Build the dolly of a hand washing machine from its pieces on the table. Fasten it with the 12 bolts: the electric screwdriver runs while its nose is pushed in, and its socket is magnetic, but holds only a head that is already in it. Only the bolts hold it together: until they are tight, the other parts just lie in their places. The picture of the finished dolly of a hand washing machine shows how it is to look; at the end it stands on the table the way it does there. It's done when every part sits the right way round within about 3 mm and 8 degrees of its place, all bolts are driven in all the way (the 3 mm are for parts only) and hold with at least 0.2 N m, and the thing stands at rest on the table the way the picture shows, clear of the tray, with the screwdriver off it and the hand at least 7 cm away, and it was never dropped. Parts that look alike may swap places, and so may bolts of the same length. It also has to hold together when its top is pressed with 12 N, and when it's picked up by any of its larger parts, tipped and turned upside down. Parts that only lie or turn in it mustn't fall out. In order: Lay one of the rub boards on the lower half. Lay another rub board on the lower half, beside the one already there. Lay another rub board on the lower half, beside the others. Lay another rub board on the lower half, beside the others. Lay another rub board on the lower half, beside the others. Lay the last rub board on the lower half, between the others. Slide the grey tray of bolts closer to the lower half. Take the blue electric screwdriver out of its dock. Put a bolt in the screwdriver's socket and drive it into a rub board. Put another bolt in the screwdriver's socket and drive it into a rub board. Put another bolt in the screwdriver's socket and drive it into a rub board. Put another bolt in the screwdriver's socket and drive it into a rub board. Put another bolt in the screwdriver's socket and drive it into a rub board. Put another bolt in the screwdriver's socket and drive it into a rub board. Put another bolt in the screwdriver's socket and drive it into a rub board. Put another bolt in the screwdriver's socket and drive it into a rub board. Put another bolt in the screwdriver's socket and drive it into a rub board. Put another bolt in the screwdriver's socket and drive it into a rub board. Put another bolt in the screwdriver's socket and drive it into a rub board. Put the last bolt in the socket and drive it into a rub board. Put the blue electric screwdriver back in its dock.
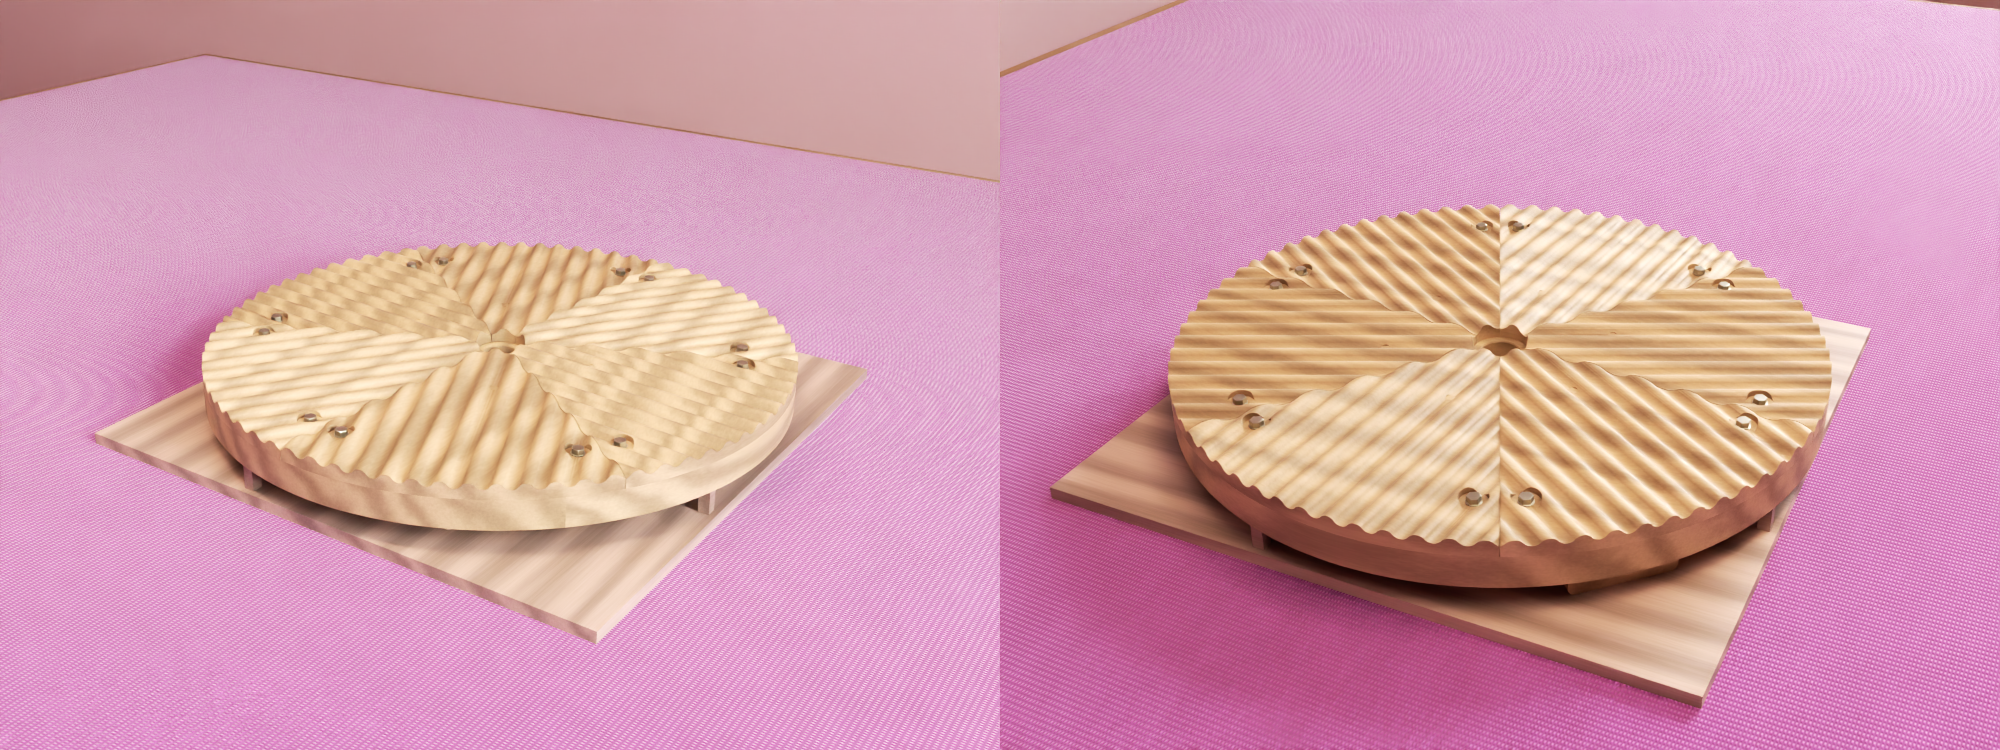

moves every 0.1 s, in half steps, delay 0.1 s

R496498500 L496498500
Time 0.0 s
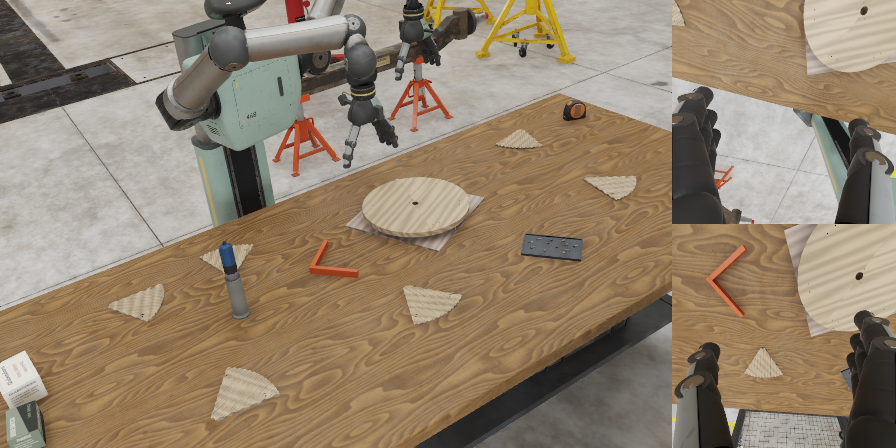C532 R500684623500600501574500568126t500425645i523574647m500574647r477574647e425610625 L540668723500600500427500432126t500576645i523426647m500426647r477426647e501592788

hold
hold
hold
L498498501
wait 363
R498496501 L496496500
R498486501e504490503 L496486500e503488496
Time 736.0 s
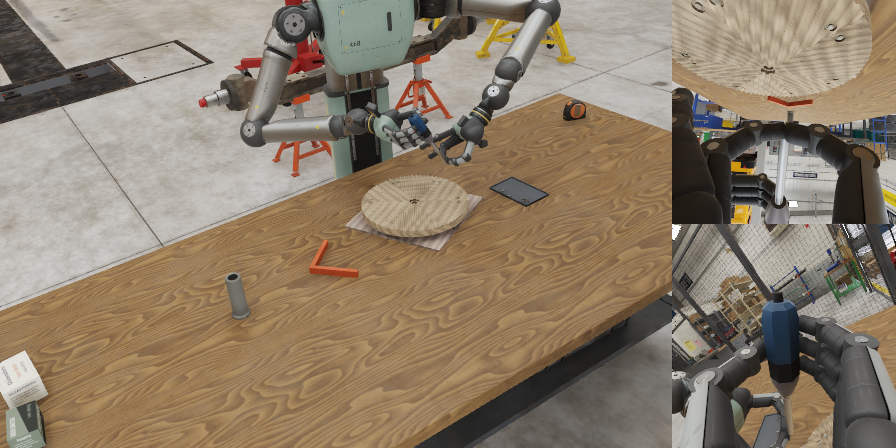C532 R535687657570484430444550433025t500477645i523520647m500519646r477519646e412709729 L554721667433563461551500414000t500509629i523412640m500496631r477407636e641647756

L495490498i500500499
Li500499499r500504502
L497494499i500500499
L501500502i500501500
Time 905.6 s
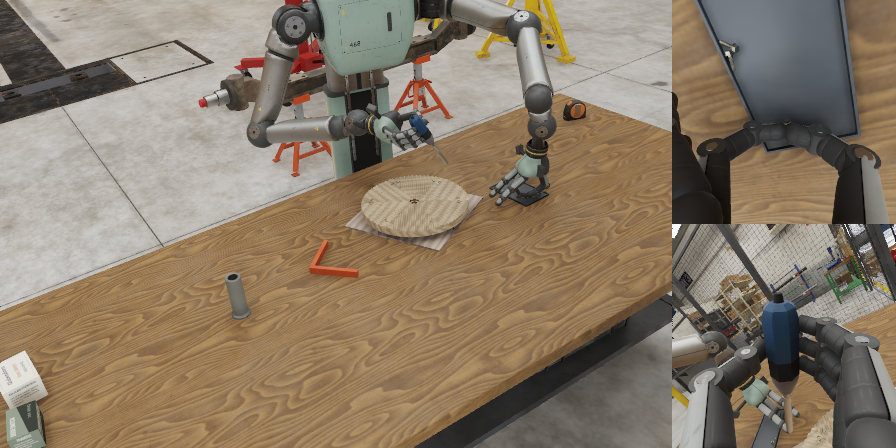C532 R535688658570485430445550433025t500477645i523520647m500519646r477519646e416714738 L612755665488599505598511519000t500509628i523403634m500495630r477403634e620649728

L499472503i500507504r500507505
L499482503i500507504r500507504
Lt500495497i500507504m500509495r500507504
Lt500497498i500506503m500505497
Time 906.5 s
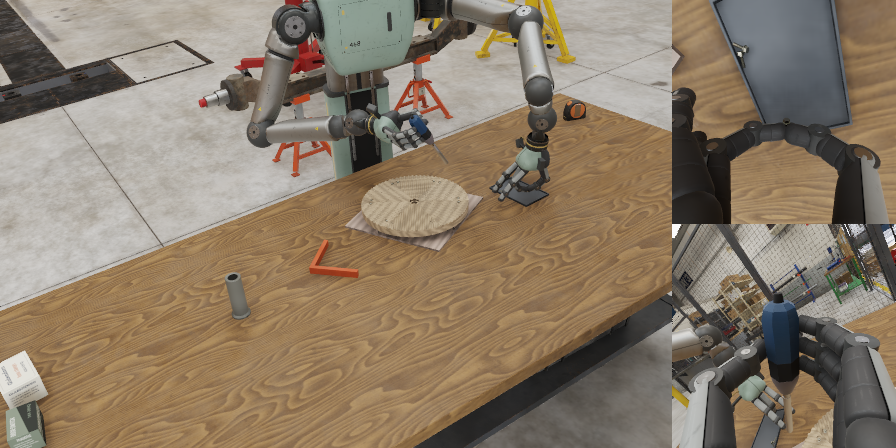C532 R535688658570485430445550433025t500477645i523520647m500519646r477519646e416714738 L612750665488599505598511519000t500509628i523412640m500495630r477413640e621646729

Li500497498r500498498
Lr500499499
hold
Lr500499499
L499496503
L499486503
L498470501r500499500e502480499
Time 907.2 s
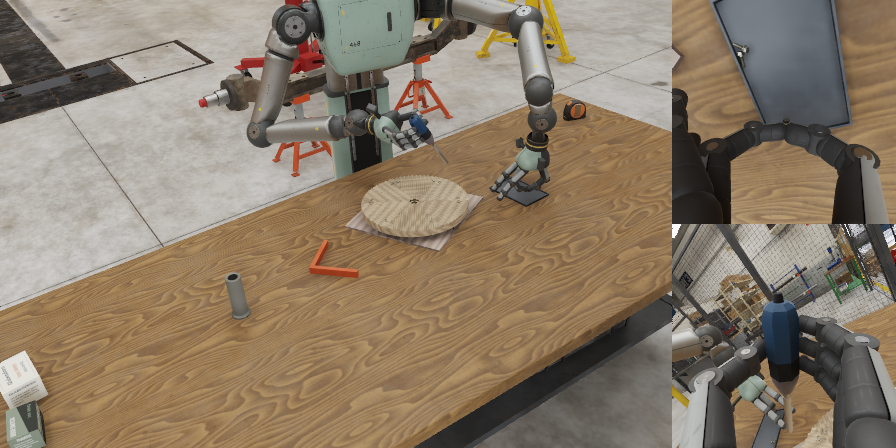C532 R535688658570485430445550433025t500477645i523520647m500519646r477519646e416714738 L612750666488599505598511519000t500509628i523408638m500496630r477409637e621646729

Re501498493 L495450503498494501500
L489432506498484505500
L474440507498464513500t500497498
L459464513497444520500m500503499
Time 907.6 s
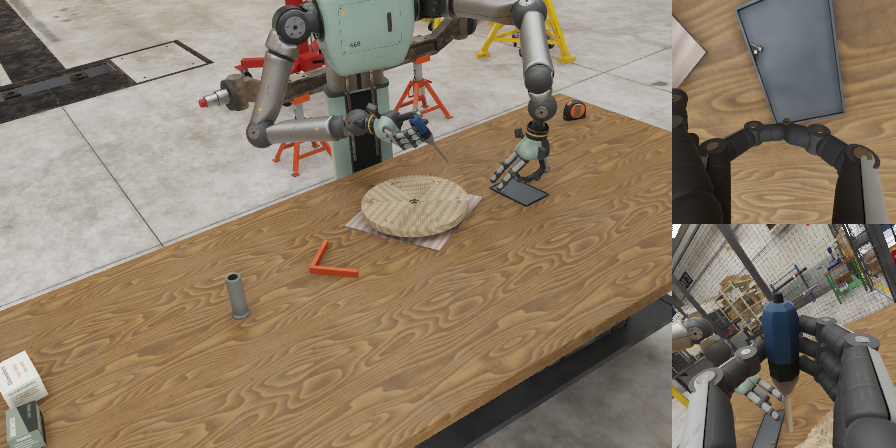C532 R535688658570484430445550433025t500477645i523520647m500519646r477519646e415714738 L611740665486599503596513524000t500509628i523408637m500496630r477407637e625639732

L453476514499434523500
L452484512501432527500
L451488511503434530500
L450488513507434533500
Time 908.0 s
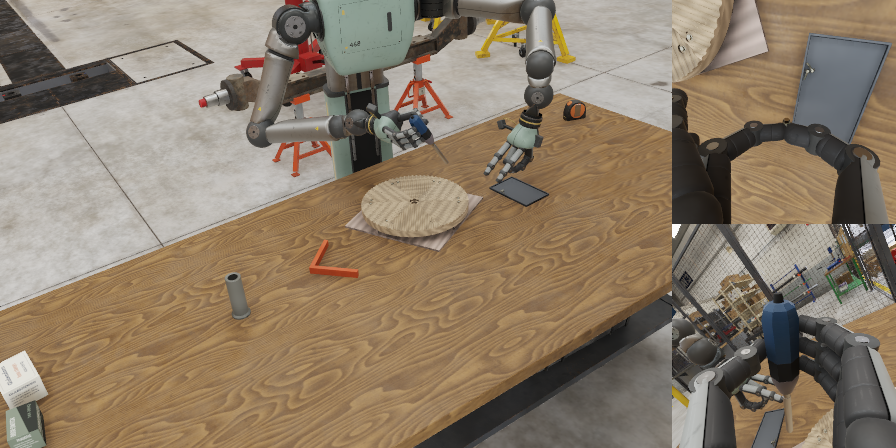C532 R535688658570485430445550433025t500477645i523520647m500519646r477519646e415714738 L601734668471595492572527563000t500509628i523408637m500496630r477408637e634643743

L451490515510436535500
L450490513511436537500
L452490512514438538500
L452488512518440541500
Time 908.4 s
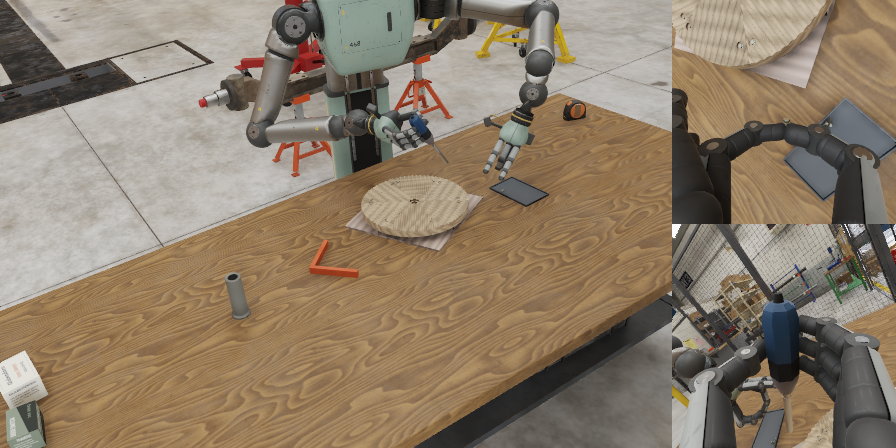C532 R535688658570485430445550433025t500477645i523520647m500519646r477519646e415714738 L590732670455587480525535590000t500509628i523408637m500496630r477408637e640651755

R498498501 L451488511519444542500e511528542
L447490511520446546500
L439488509522450545500
R498498501 L428486505524454544500
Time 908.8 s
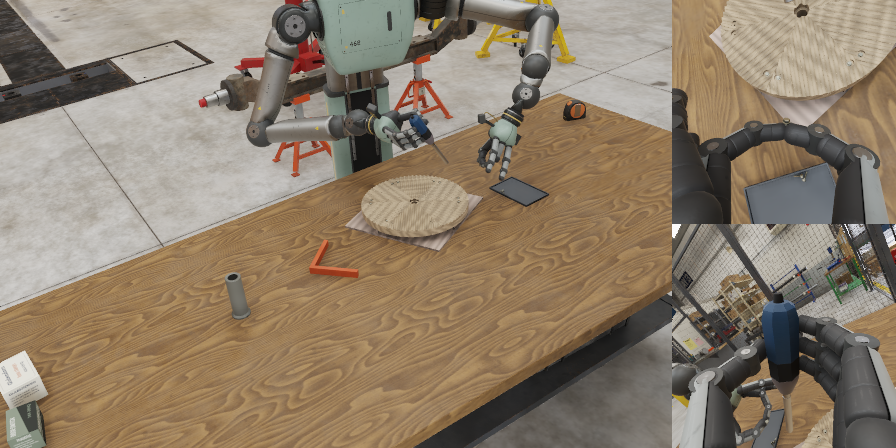C532 R535688658570485430445550433025t500477645i523520647m500519646r477519646e415714738 L579729672440574468475521595000t500509628i523408637m500496630r477408637e643657765

L420486496517468532500
R498496501 L423488488509484516500
L438490486501494506500e487512473
L458492491
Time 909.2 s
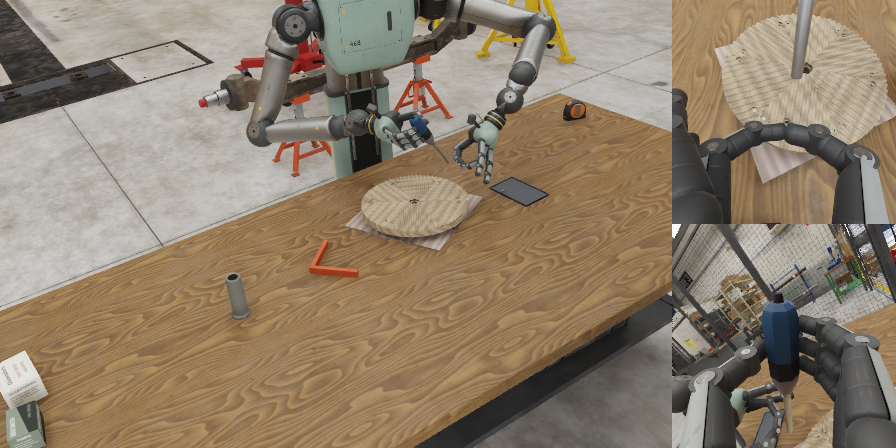C532 R535688658570485430444550433025t500477645i523520647m500519646r477519646e416714738 L563727670433564462450500587000t500509628i523408637m500496630r477408637e641664765

L480494497
hold
hold
hold
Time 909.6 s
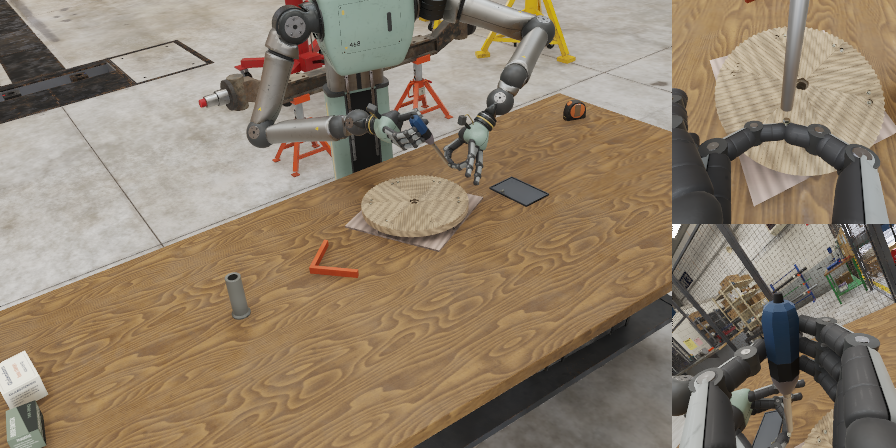C532 R535688658570485430445550433025t500477645i523520647m500519646r477519646e416714738 L557726669433563461450500586000t500509628i523408637m500496630r477408637e640665763

hold
hold
hold
Lt500496497
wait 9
Rr500480491
hold
hold
